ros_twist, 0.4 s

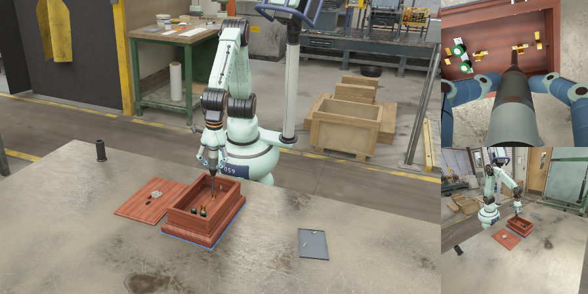R 406 58 199, -1 -1 -100, -74 67 0, 30, tips 0 -24 145, 17 15 145, -21 8 144. Base. Camera 1558 566 907, -82 -34 -45, -39 92 2

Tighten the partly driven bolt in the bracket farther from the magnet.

twist: {linear: {x: -0.055, y: 0.012, z: 0.013}, angular: {x: 0.00, y: -0.02, z: 0.00}}
gripper: {position: 0.015}
thumb: {thumb_x: 0.000, thumb_y: 0.000, thumb_z: 0.000}
index: {index_x: 0.001, index_y: -0.002, index_z: 0.000}
middle: {middle_x: 0.000, middle_y: 0.000, middle_z: 0.000}
cmd_vel: {linear: {x: 0.000, y: 0.000}, angular: {z: 0.000}}
